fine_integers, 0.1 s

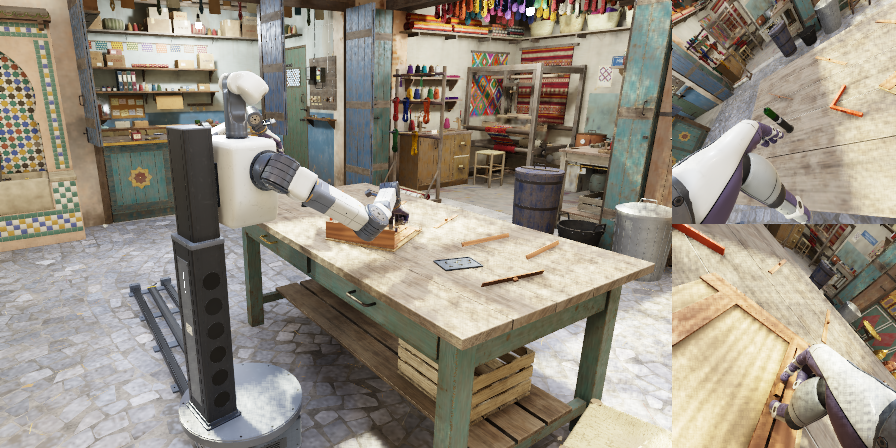R 702 -102 34, -1 3 -100, 94 34 0, 18, tips 15 23 124, 15 70 125, 7 43 72, -10 40 63, -21 40 57. L 480 461 305, 0 0 -100, -97 -25 0, 96, tips 15 12 123, 21 -106 124, 4 -106 125, -13 -107 122, -28 -104 102. Base. Camera -680 -1364 609, 62 73 -28, 76 -65 -1
70226,-10228,3415,-17950,-25476,-289,1823,1514,2344,12423,1506,6998,12500,656,4338,7189,-998,3991,6301,-2113,3984,5718,48017,46081,30454,-24836,19174,-25,9600,1504,1198,12309,2110,-10565,12424,397,-10619,12530,-1254,-10691,12154,-2814,-10442,10219,0,0,0

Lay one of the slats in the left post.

70226,-10228,3415,-17951,-25476,-286,2833,1514,1644,12423,1484,7662,12504,657,4371,7349,-998,3991,6601,-2113,3884,5919,48020,46083,30475,-24844,19168,-25,9600,1501,1197,12309,2112,-10565,12424,395,-10619,12530,-1257,-10691,12154,-2816,-10441,10220,-1,-8,-1
